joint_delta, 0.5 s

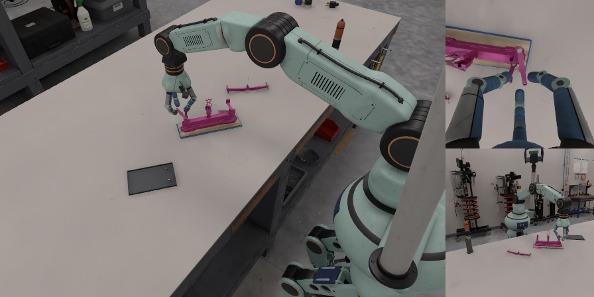R joints -2 59 46 0 66 -30, 661 21 87, 0 0 -100, 85 53 0, 32, tips 0 -24 147, 20 12 146, -20 12 146. Torso joints 253. Base. Camera -14 649 836, 42 -54 -73, -79 -61 -1

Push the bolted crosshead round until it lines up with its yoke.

R496509477499514438501t500500499i500500500m499500500 B500500500
